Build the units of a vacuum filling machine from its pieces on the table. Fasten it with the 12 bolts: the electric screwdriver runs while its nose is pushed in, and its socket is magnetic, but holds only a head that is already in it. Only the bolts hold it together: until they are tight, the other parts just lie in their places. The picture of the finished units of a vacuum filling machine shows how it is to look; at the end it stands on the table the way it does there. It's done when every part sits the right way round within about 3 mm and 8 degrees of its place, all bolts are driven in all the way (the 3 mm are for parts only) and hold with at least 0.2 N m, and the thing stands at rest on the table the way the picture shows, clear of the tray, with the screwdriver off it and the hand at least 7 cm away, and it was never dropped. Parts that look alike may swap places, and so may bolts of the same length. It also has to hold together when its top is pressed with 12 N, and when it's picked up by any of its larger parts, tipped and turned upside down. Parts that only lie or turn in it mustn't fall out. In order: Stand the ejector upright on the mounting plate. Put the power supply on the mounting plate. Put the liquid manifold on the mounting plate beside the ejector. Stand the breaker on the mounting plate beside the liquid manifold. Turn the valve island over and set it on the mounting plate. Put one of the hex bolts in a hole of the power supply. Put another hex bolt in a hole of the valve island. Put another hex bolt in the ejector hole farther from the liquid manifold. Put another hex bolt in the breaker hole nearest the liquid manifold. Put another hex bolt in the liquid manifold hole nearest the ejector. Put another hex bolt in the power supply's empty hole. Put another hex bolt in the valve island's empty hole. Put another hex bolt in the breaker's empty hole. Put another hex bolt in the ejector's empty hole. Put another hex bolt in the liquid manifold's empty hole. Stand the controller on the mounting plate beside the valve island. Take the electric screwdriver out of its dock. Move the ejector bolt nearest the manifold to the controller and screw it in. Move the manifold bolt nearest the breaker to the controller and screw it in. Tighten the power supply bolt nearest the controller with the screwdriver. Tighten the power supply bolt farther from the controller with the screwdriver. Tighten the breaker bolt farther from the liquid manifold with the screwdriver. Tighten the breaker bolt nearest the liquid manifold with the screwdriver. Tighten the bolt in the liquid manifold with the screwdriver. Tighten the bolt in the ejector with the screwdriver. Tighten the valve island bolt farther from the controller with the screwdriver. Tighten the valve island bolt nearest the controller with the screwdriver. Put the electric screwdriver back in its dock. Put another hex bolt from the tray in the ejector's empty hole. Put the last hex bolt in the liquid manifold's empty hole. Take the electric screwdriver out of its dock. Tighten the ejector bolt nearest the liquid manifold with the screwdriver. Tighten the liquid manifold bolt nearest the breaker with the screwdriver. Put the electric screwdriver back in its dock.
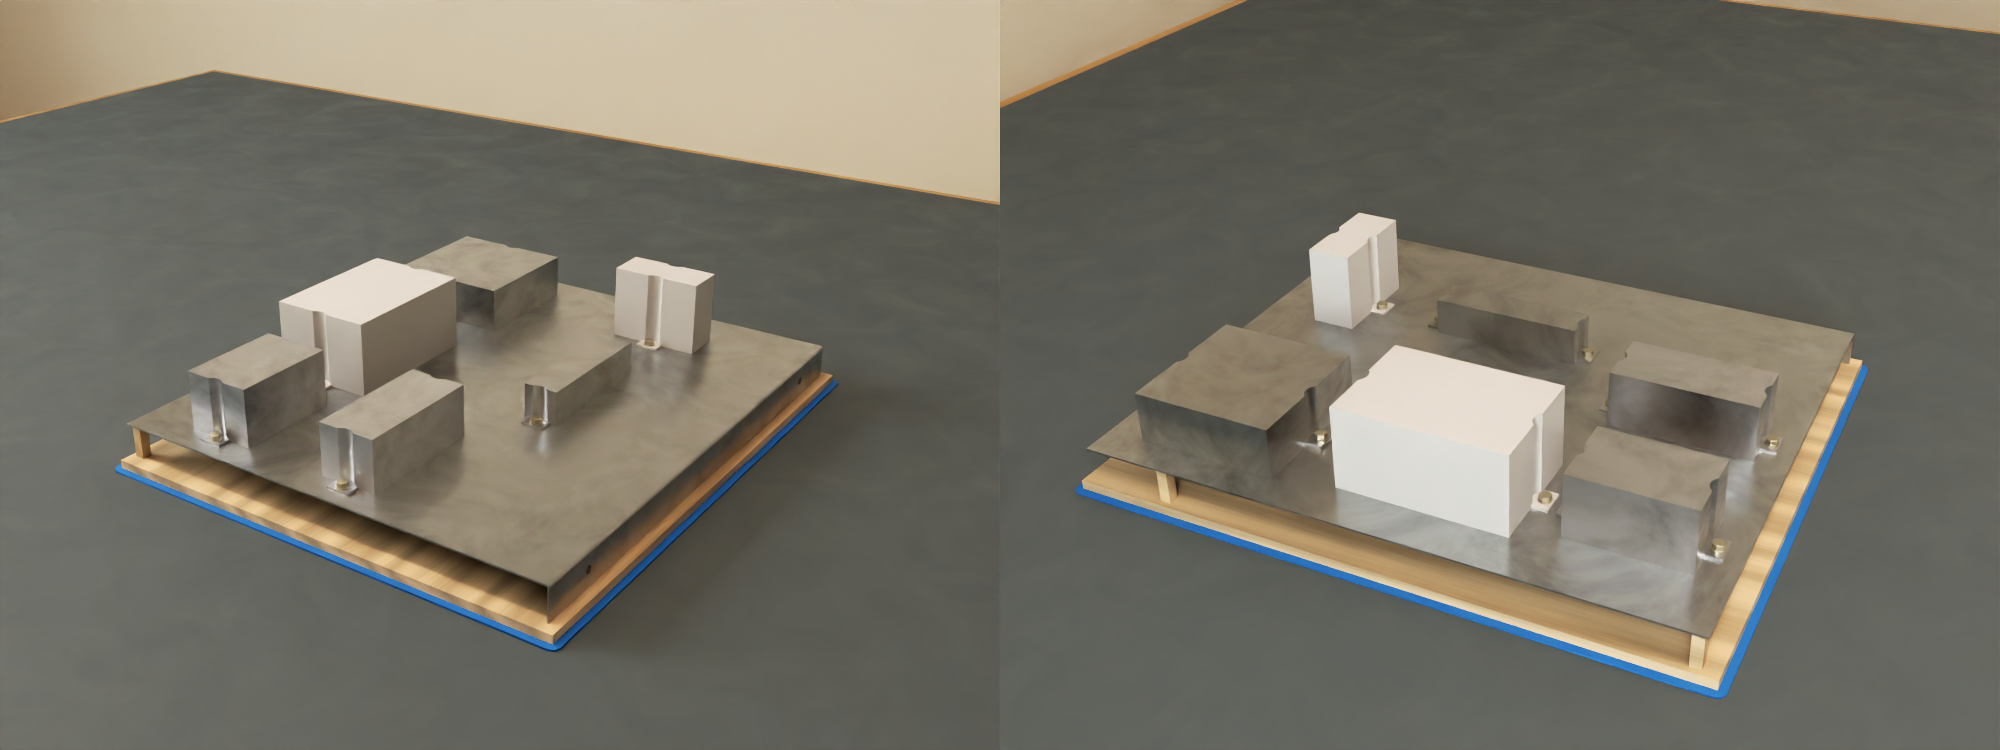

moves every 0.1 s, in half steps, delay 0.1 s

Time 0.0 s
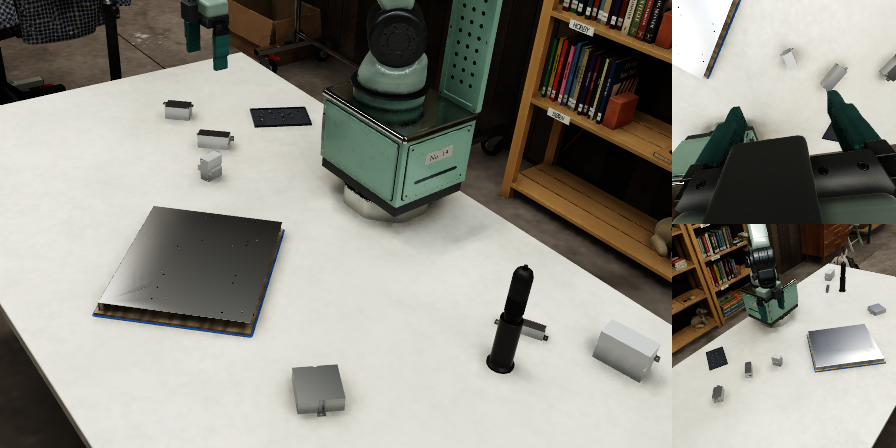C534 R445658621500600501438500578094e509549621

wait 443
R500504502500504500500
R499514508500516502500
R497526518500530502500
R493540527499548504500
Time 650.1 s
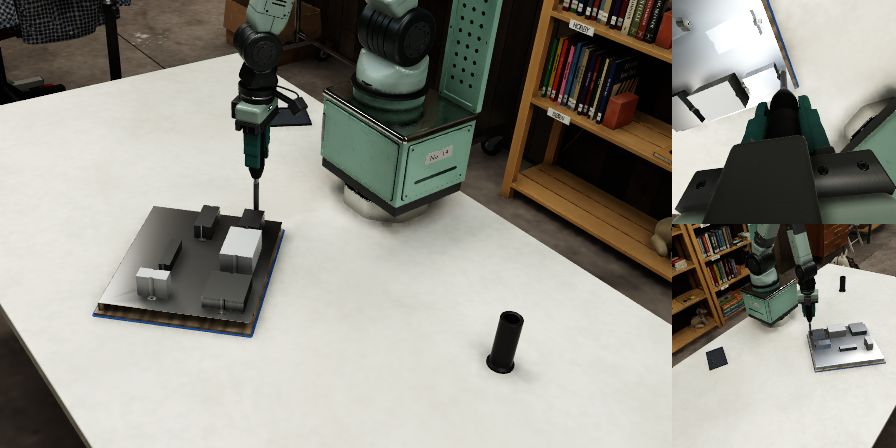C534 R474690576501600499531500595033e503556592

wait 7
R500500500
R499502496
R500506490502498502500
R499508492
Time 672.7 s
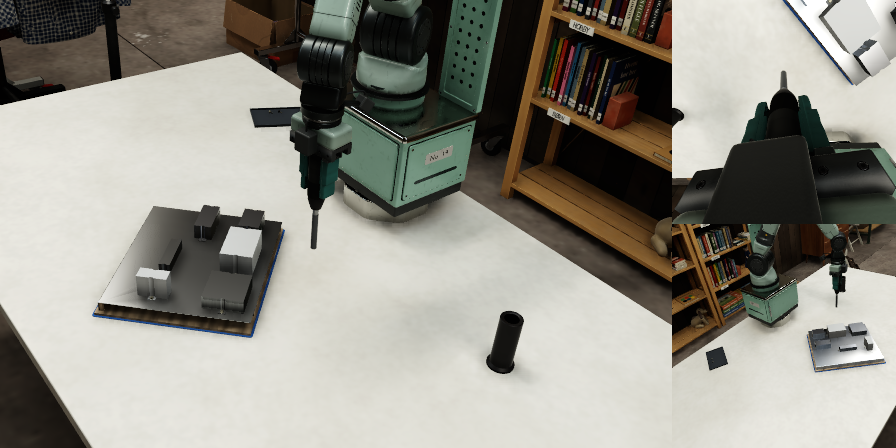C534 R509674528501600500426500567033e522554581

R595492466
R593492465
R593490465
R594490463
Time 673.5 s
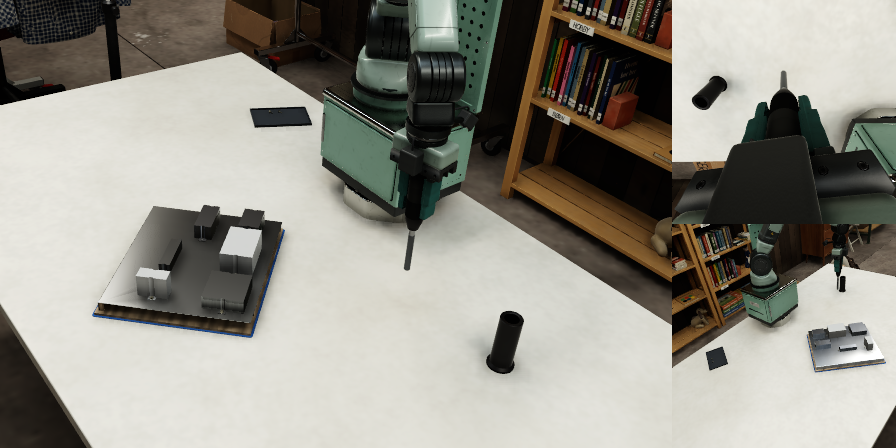C534 R549670511501600501425500566033e538558571

R588488450
R586488450
R588486448500498500500
R586486450
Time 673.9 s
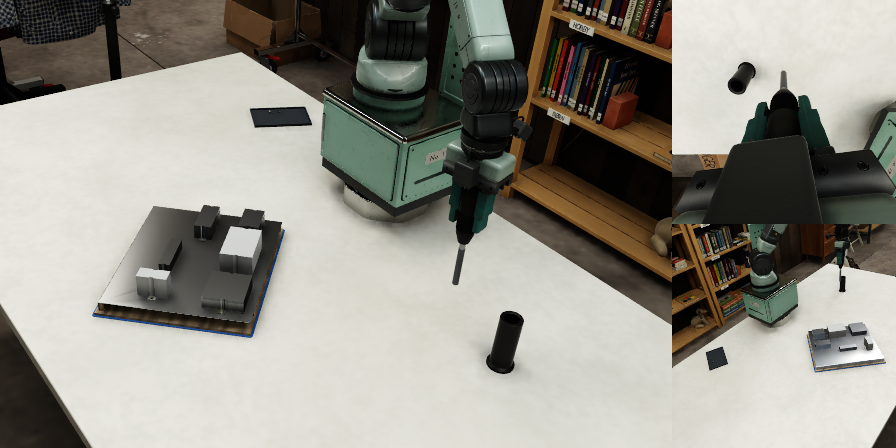C534 R568668500500600500424500565033e547564564

R582488451
R573494456
R561502464500498500500
R536514480
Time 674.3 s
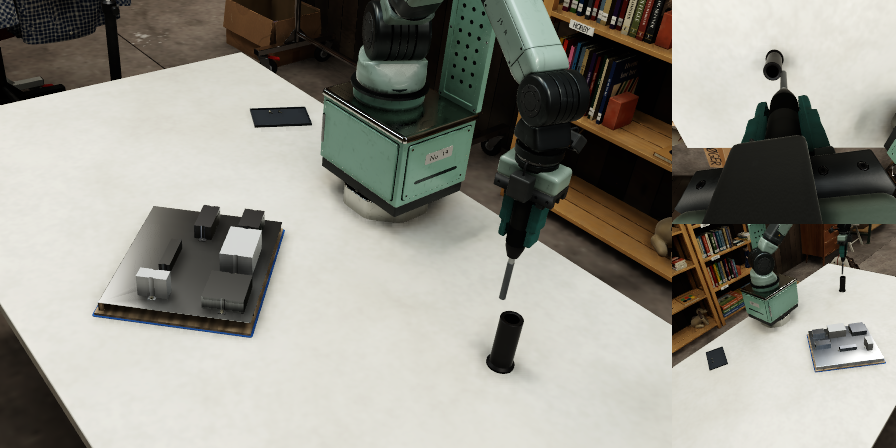C534 R584667490500600501424500565033e555571557

R514522492
R502516498
hold
hold
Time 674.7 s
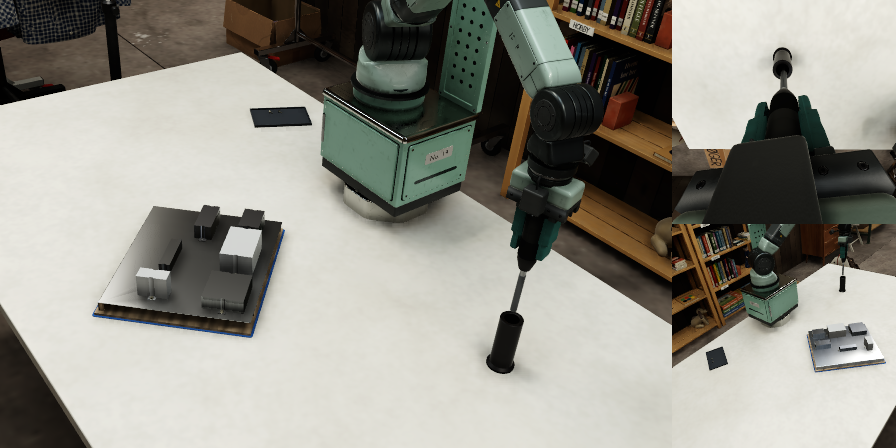C534 R586670489500600500424500565033e556573555

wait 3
R498498500498500500500
hold
R500498500
hold
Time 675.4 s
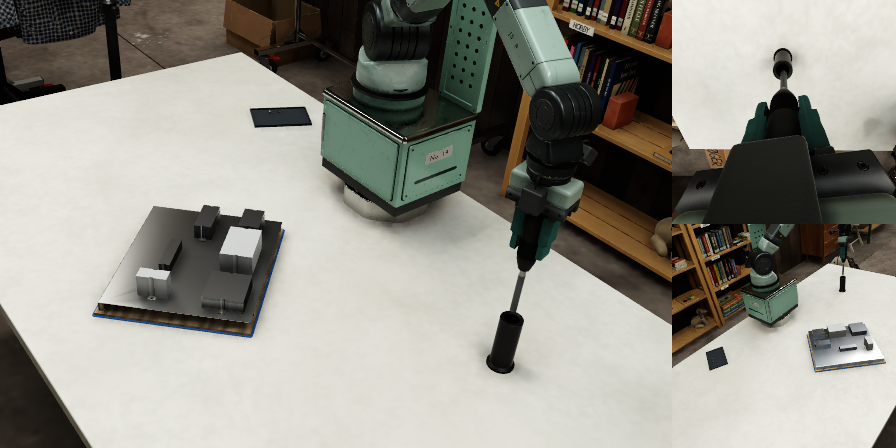C534 R585670489500600500424500565033e556573555

hold
R500500500
R502510500
R504522499500500502500
R504536499
R502550500
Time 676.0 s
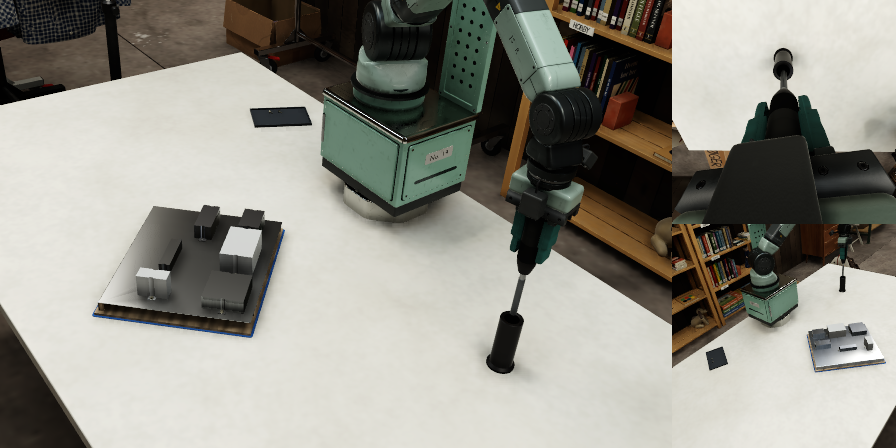C534 R586674489500600499424500564033e557575554

R500556500
R500558500
R500554500
R500548502
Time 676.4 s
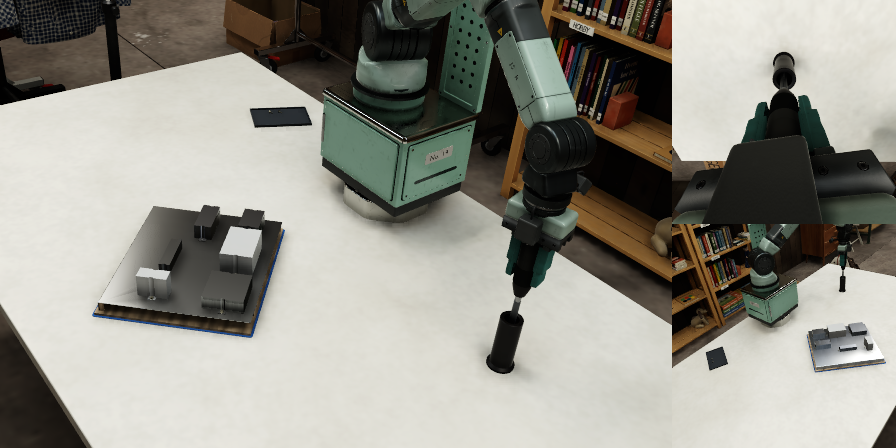C534 R586686489499600500424500565033e559581549

R500540502
R500534500
R500530500
R500524500
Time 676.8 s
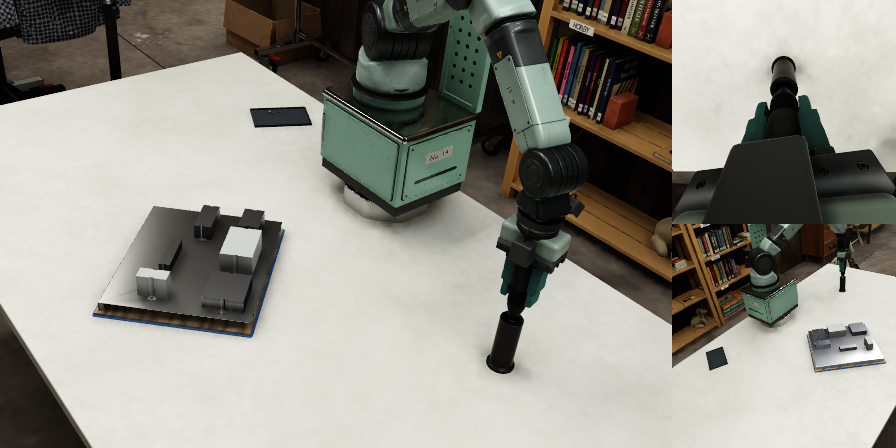C534 R586695489499600500424500565033e560585546

R500514500
hold
hold
hold
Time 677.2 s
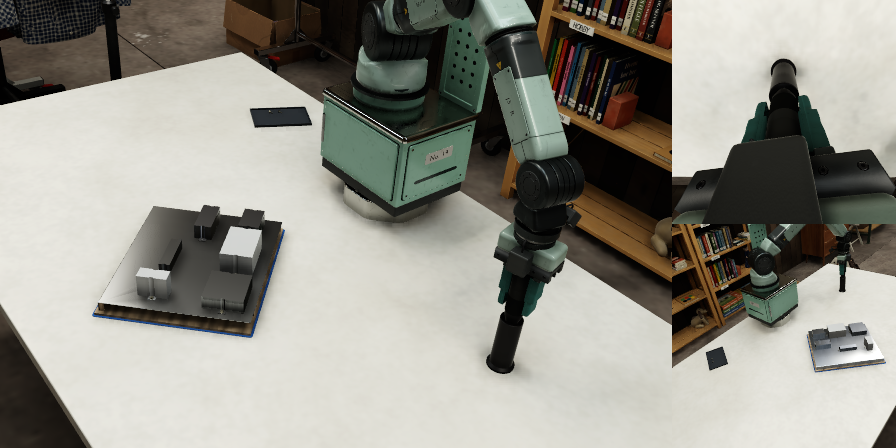C534 R586698489499600499424500564033e560586546

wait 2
R500502500
R500504500
R502506500
R502506500
R500498500
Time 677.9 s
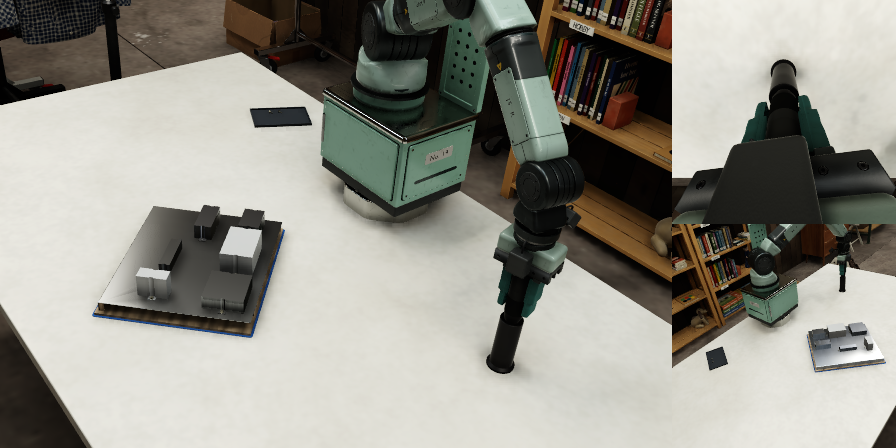C534 R586699489499600500424500565033e560587546

hold
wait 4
R502500500500500500519
hold
hold
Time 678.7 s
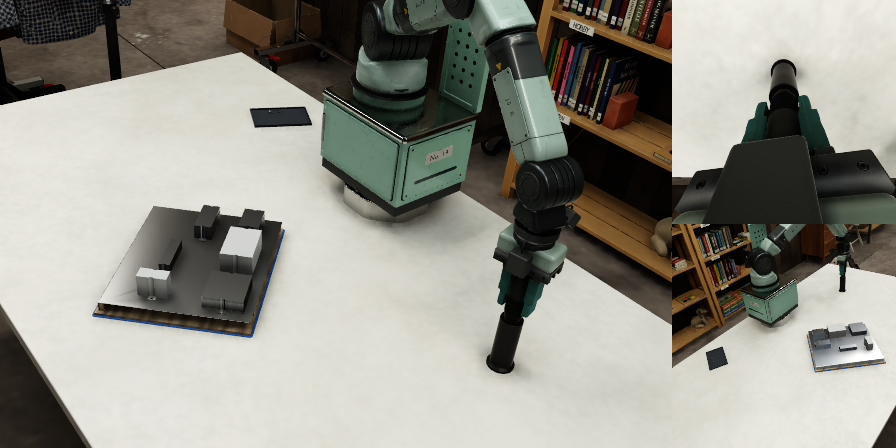C534 R586698489499600499424500564037e560587546

hold
hold
hold
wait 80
R500494500500500500507
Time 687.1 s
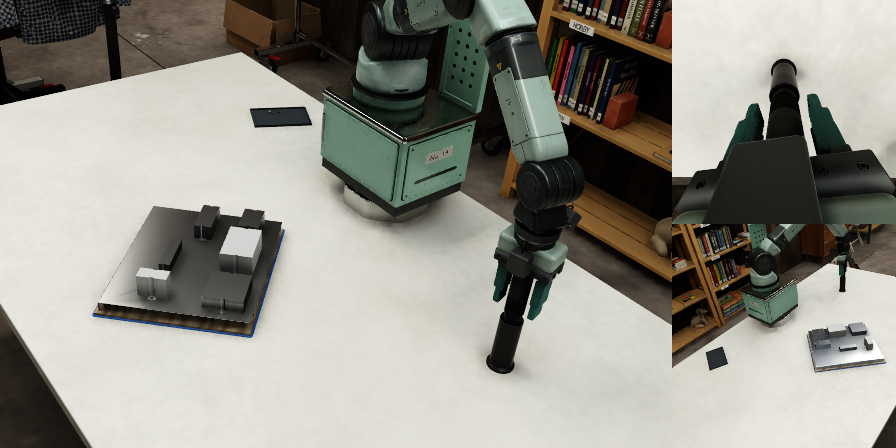C534 R586698489500600499424500564052e560587546

R500480500
R500458500500500500524
R500436500
R500418500
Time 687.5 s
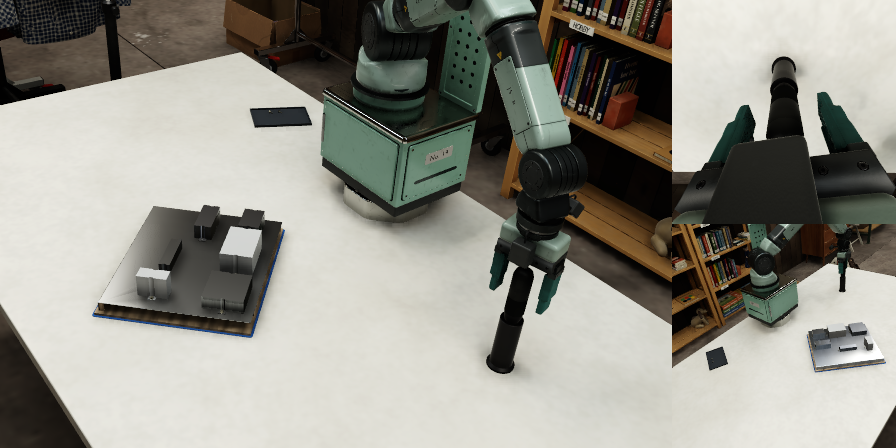C534 R586690489499600499424500564076e559582549

R500408500
R487414504500504502500
R458446519499512504500
R427474532497522504495
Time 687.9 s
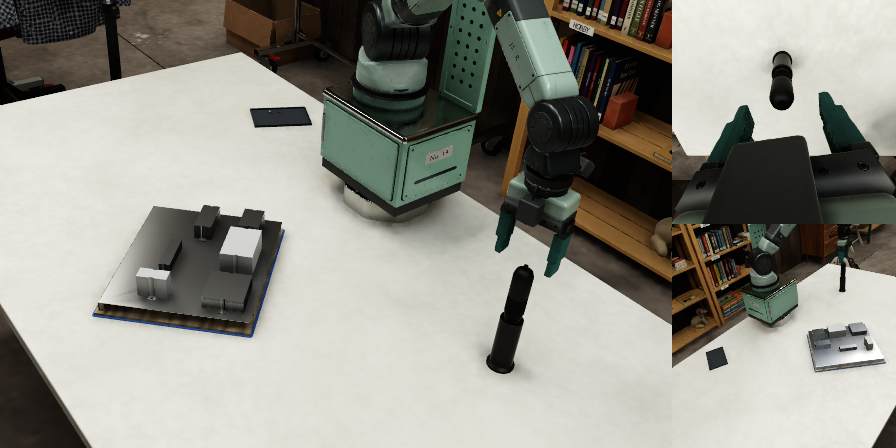C534 R582673491498600499426500568076e556572556

R412492540497528506500
R406500541497530506492
R405504542497530506500
R401504544497530506500
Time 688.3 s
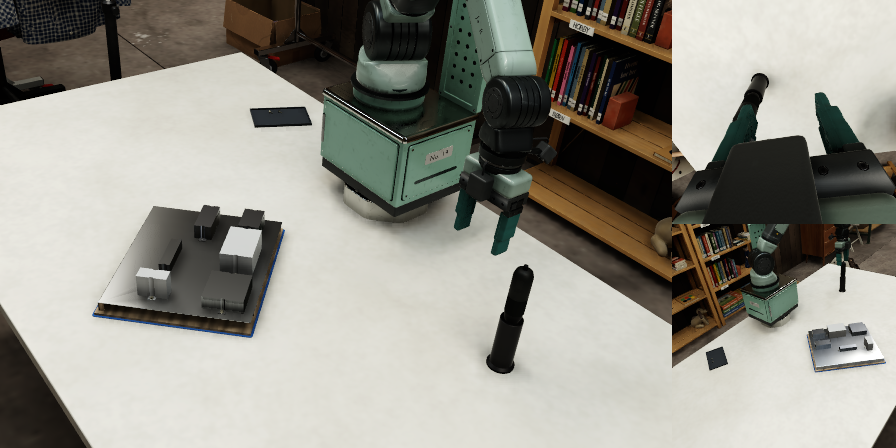C534 R562672500494600497443499582068e550564564

R405504542497530508500
R403504542497532508495
R405506544497534508500
R405508546497536508496
